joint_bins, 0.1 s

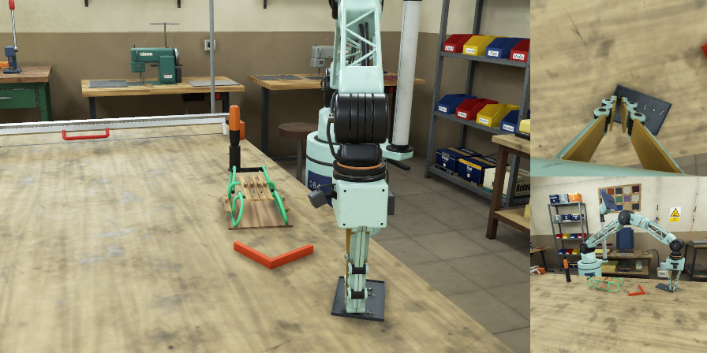R joints -42 59 63 2 58 83, 771 677 32, -3 2 -100, -67 -74 0, 11. Torso joints 9. Base. Camera 1497 1235 547, -64 -71 -30, -75 66 1

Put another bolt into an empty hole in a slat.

128 128 129 128 127 128 16 128 128 128 128
